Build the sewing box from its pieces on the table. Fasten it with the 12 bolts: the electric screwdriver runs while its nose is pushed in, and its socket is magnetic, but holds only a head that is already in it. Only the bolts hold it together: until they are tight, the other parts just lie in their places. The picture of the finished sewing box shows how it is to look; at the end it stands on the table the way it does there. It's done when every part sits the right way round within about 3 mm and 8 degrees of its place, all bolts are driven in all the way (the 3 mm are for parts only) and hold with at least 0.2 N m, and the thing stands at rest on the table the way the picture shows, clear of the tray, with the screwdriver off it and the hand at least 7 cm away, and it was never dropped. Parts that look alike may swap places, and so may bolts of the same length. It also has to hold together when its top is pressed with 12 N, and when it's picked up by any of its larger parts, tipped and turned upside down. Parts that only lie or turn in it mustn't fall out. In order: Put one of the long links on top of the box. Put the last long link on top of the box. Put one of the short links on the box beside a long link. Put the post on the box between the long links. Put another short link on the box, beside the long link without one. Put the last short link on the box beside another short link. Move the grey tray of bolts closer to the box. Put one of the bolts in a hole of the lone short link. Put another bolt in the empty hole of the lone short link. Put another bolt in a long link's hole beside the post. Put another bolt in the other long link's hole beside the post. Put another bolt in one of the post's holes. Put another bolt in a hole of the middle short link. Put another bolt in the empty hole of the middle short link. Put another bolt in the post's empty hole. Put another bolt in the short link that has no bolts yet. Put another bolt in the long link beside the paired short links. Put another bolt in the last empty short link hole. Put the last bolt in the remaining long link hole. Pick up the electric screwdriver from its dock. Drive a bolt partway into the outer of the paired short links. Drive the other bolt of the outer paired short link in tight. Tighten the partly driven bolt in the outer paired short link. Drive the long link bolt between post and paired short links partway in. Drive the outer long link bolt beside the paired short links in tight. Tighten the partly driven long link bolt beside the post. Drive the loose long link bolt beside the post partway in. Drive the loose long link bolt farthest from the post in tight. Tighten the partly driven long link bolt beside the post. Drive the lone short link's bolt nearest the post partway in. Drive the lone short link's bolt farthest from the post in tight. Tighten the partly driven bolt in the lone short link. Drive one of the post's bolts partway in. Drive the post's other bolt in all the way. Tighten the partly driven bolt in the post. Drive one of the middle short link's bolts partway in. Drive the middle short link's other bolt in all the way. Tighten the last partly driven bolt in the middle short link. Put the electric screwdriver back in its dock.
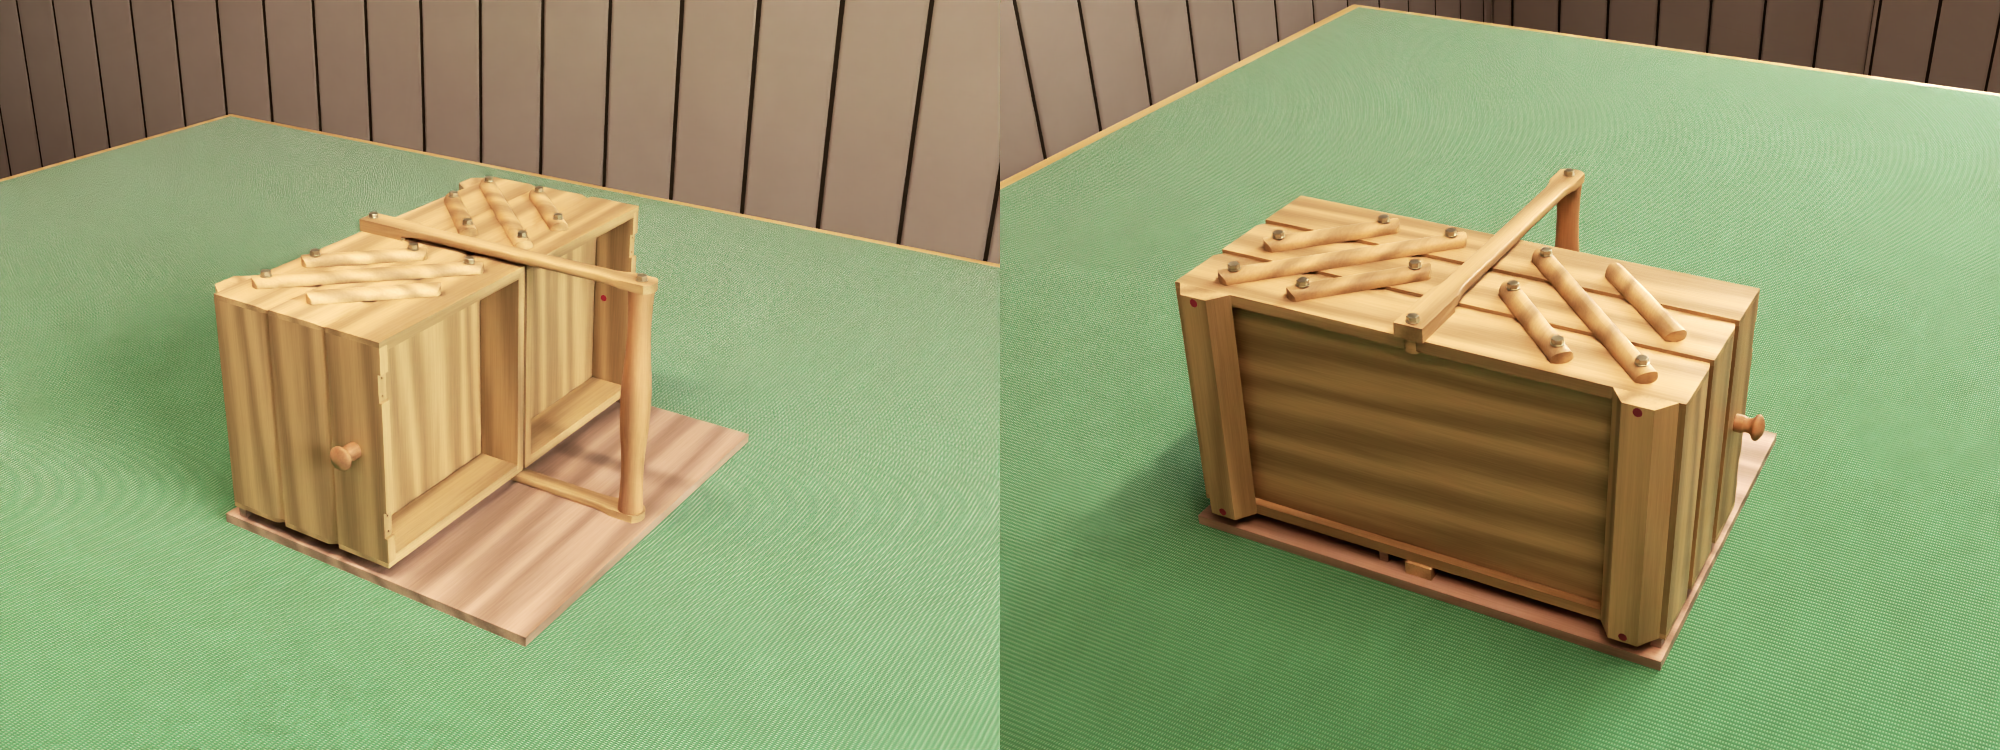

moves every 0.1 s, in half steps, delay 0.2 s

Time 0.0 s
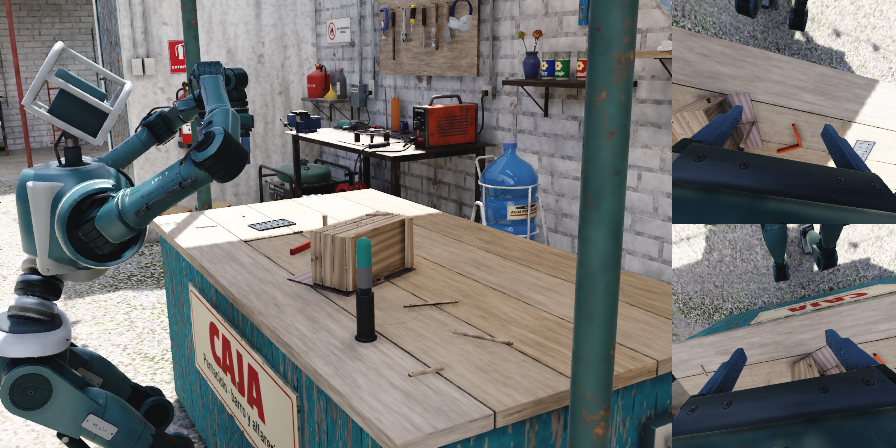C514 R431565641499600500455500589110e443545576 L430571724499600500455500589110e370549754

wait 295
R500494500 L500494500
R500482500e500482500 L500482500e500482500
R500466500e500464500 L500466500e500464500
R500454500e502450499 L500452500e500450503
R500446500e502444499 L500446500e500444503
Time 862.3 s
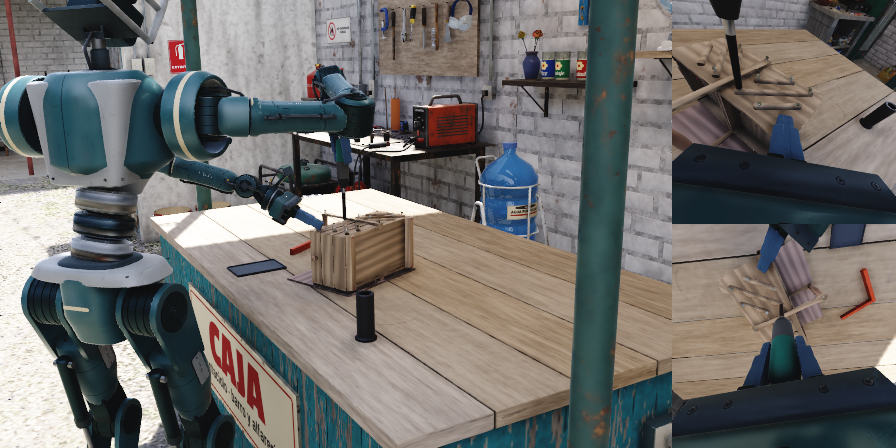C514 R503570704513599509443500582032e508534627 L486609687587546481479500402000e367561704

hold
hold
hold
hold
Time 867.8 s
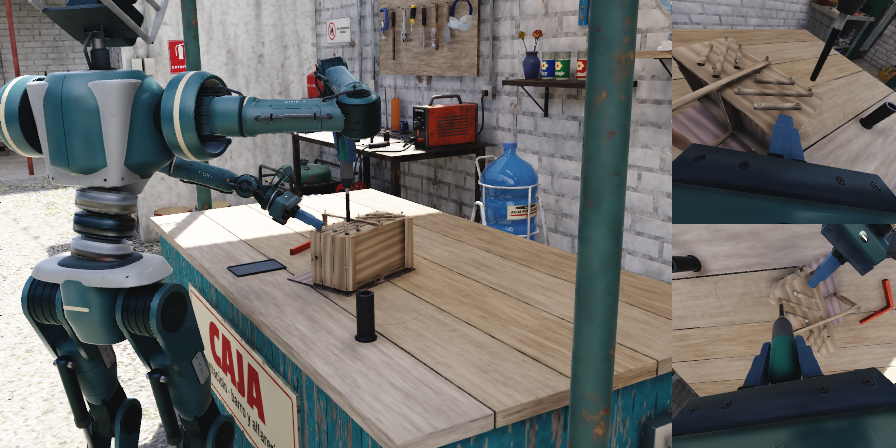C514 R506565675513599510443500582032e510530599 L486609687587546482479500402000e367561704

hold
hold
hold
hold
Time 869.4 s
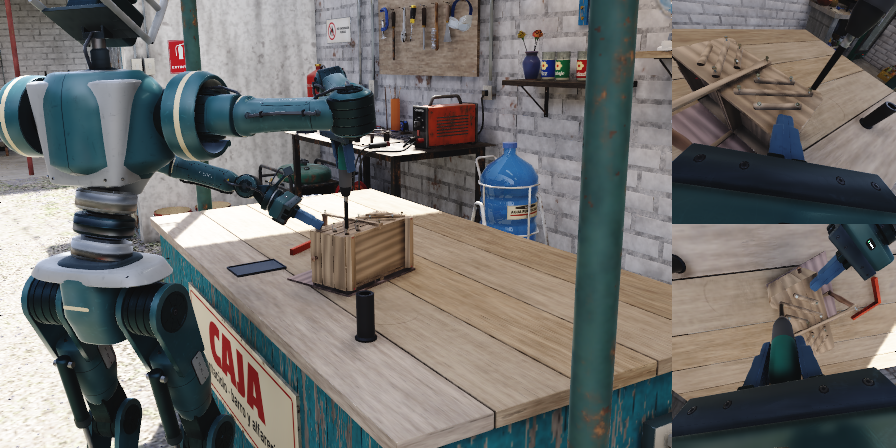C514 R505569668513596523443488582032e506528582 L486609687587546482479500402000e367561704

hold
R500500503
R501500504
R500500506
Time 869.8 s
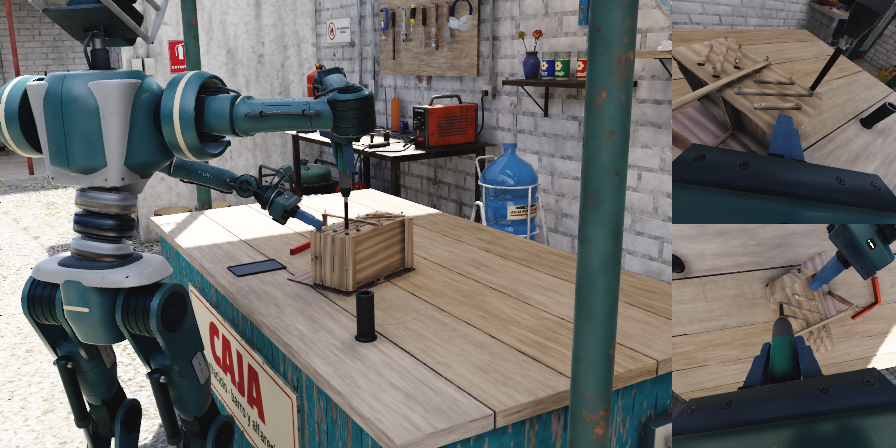C514 R505569668513596523443488582032e506528583 L486609687587546482479500402000e367561704

hold
R500500506
R501498507497500500500
R502498511494500500500
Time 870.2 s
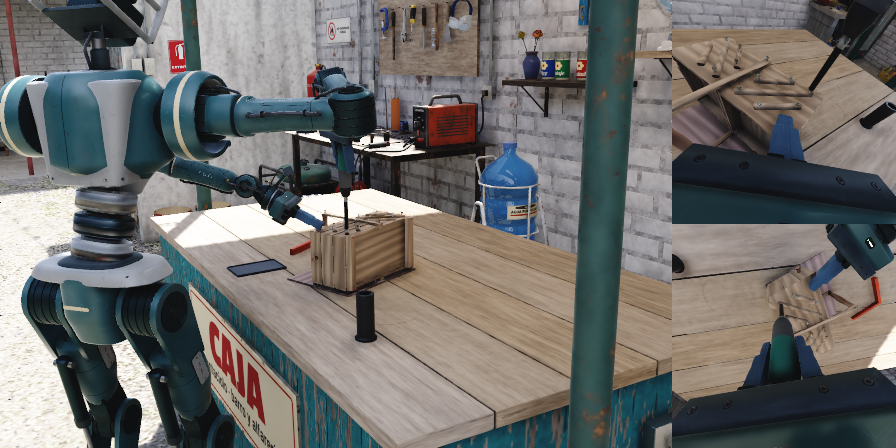C514 R505569669513597522443489582032e506528584 L486609687587546482479500402000e367561704

R501498513493500501500
R501498513493500501500
R499498511492500499500
R499498511493500498500
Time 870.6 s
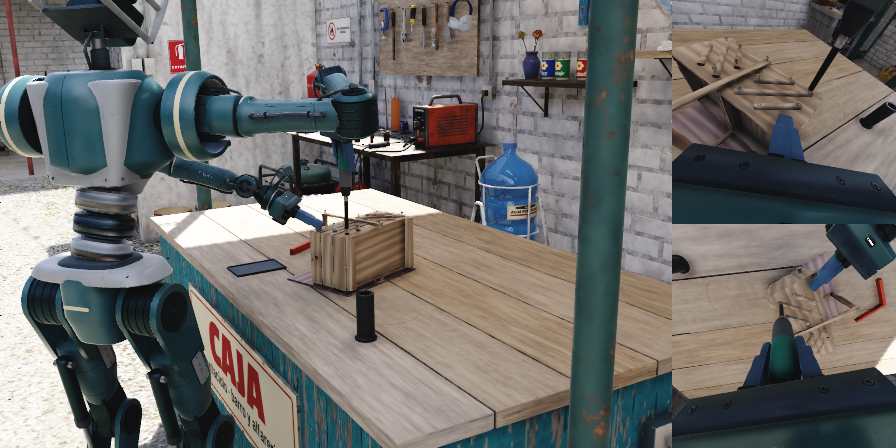C514 R505569671512598517443493582032e508530590 L486609687587546482479500402000e367561704

R499500511492500499500
R501500510493500501500
R500500506494500500500
R500500503
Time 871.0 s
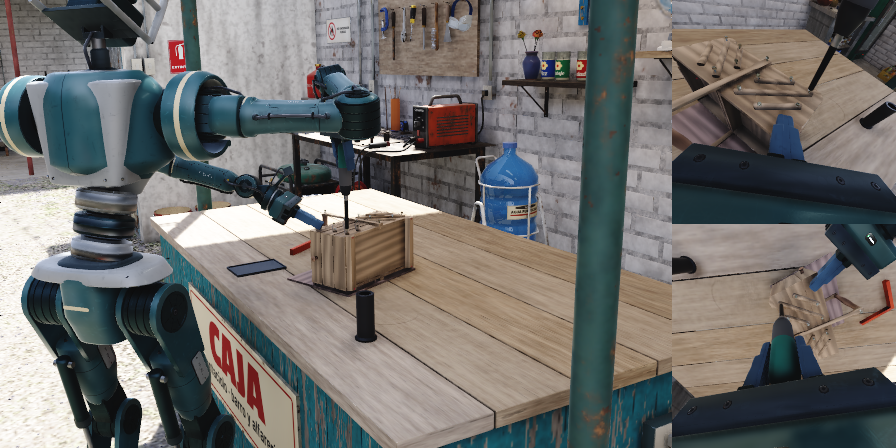C514 R505569674513599511443498582032e509531596 L486609687587546482479500402000e367561704

hold
hold
hold
hold
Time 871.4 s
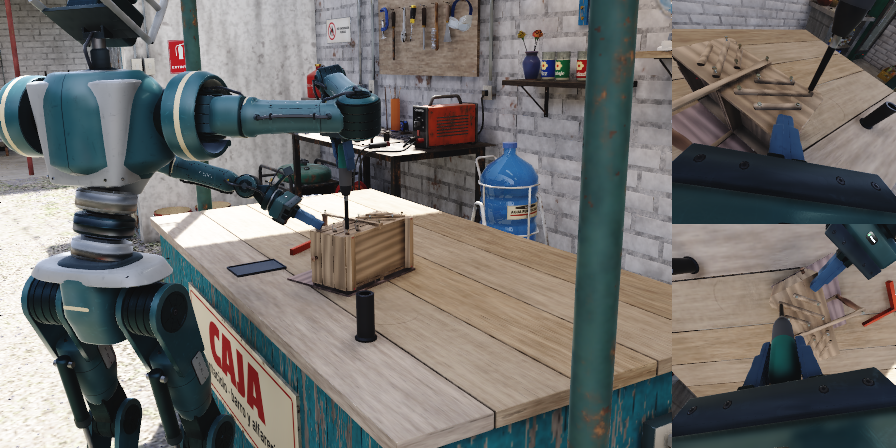C514 R505569674513599510443500582032e509531597 L486609687587546482479500402000e367561704

hold
hold
hold
hold
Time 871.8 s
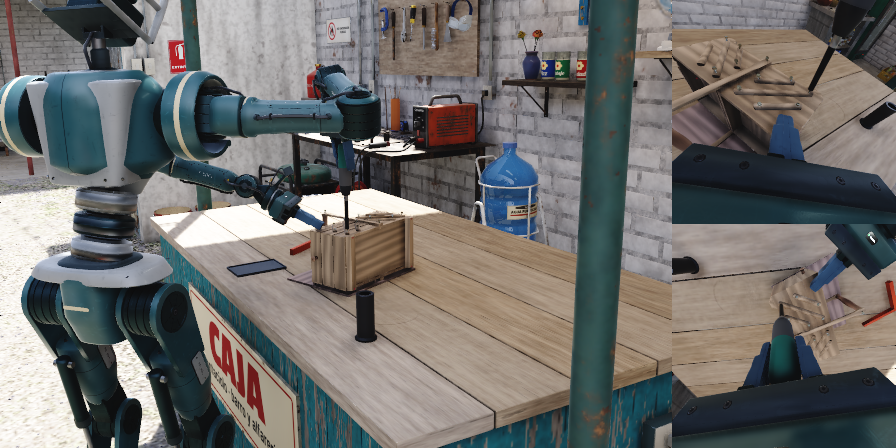C514 R505569674513599510443500582032e509531597 L486609687587546482479500402000e367561704

hold
hold
hold
hold
hold
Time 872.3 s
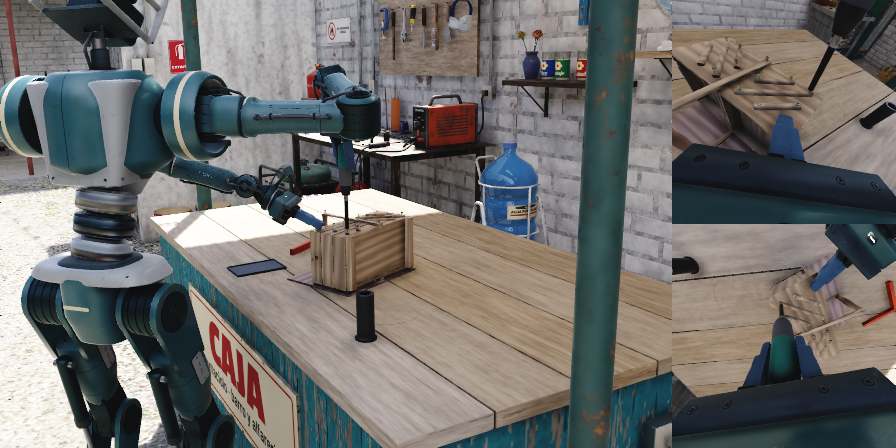C514 R505569674513599510443500582032e509531597 L486609687587546482479500402000e367561704

R499500498
R500500497
R503500497
R504500502
R503500503
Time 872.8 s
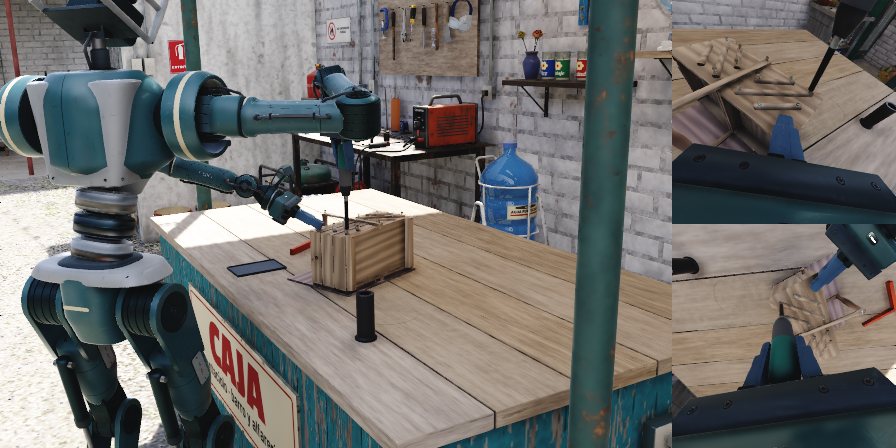C514 R505569674513599510443499582032e509531597 L486609687587546482479500402000e367561704

R500500506
R498500504
R497500503
R494502500
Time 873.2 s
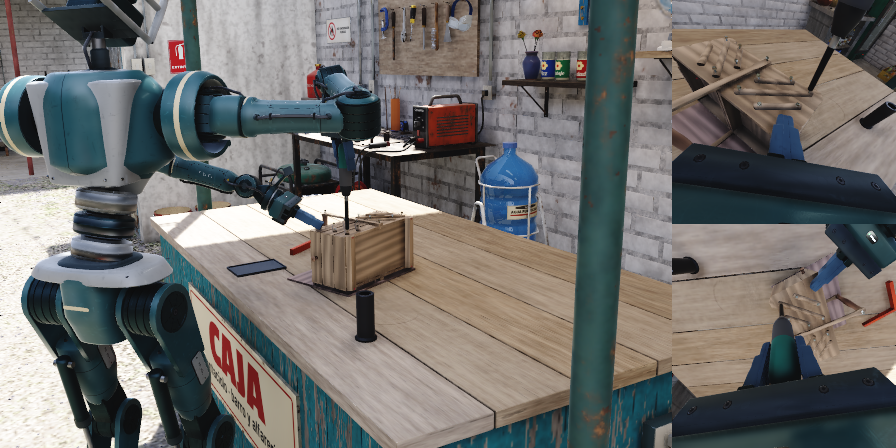C514 R505569674513599509443500582032e509531598 L486609687587546482479500402000e367561704

R496502498
R497500497
R500500497
R502500496
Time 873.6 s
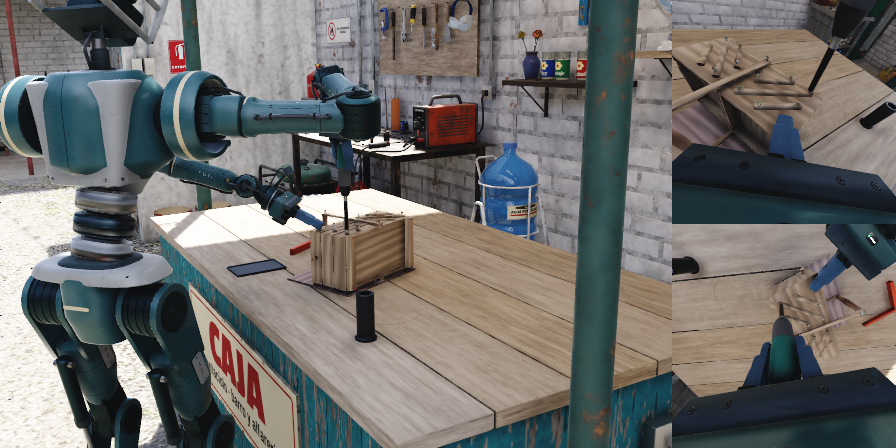C514 R504569674514599510443500582032e509531597 L486609687587546482479500402000e367561704

R503500497
R503500500
R501500502
R500500503
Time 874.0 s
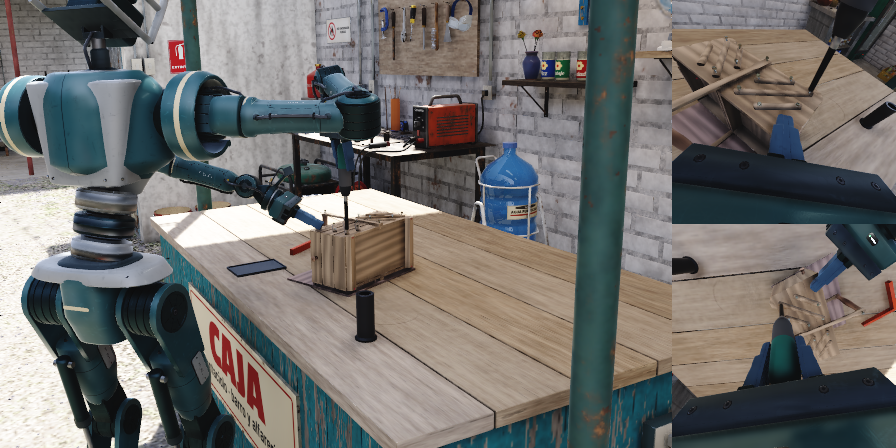C514 R505569674513599510443499582032e509531596 L486609687587546482479500402000e367561704

hold
hold
hold
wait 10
R500502500
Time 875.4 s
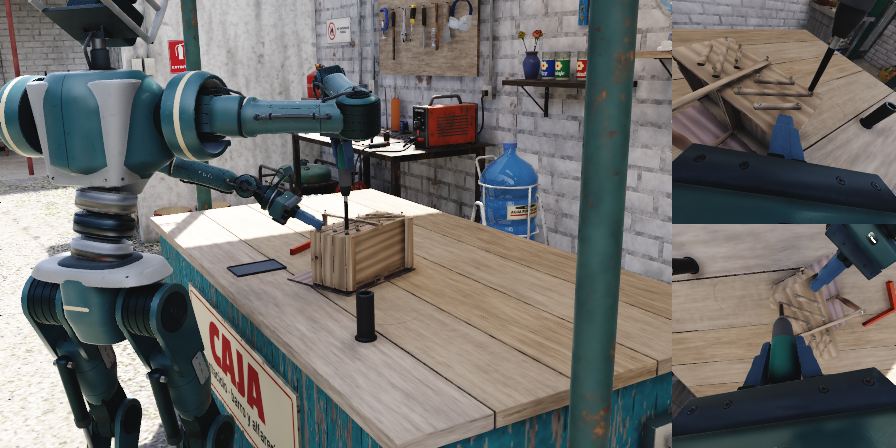C514 R505569674513599510443500582032e509531597 L486609687587546482479500402000e367561704

R500506500
R500508500
R500510500
R501512502
R503512500
hold
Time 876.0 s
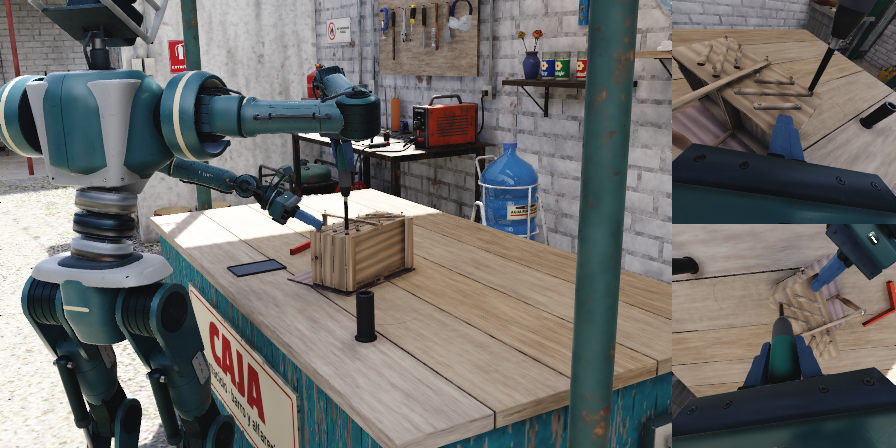C514 R504570674514599510443500582032e509531597 L486609687587546482479500402000e367561704

R501510502
R501510502
hold
hold
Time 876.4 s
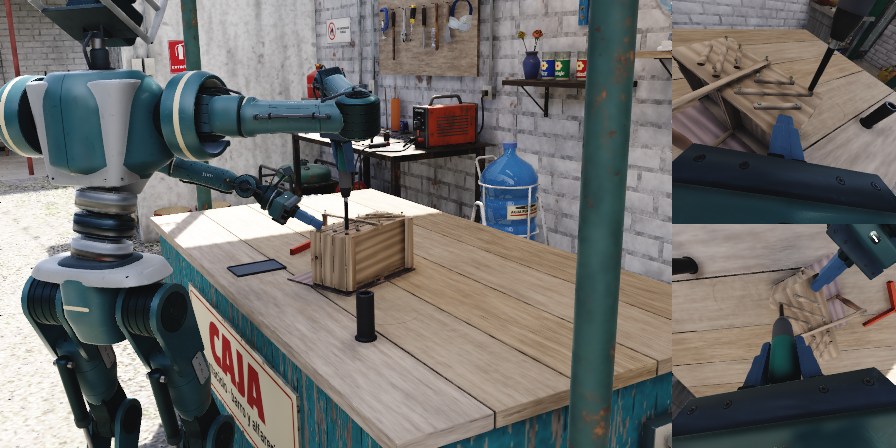C514 R505571674514599510443500582032e509531597 L486609687587546482479500402000e367561704

hold
R501510502
hold
R501510502
